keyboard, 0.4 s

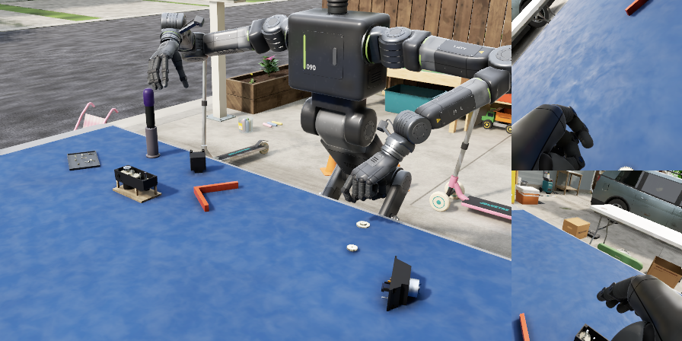R -237 370 1582, 25 91 -34, -43 -21 -88, 96, tips 15 -12 123, 21 106 124, 4 106 125, -13 107 122, -28 104 102. L 272 598 1253, -1 100 0, 95 0 32, 26, tips 16 -18 107, 16 -75 107, 6 -44 74, -10 -41 66, -22 -39 59. Base. Camera 1423, 0 38 93, 100 0 0

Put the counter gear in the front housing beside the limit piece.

L> d2 f21 s2 x1
